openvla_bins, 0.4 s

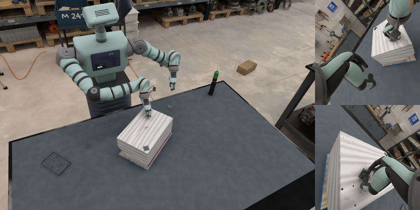R -62 63 1364, -5 73 68, 27 67 -69, 5, tips 15 27 90, 15 52 91, 6 38 53. L 89 -105 1395, -5 73 69, -10 -69 72, 12, tips 14 -22 91, 15 -57 92, 5 -36 62. Base. Camera 1151, 5 -72 -69

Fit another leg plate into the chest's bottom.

125 115 134 128 128 128 0 128 128 128 128 127 128 128 128 128 128 128 128 128 128 128 36 128 128 128 128 128 128 128 128 128 128 128 128
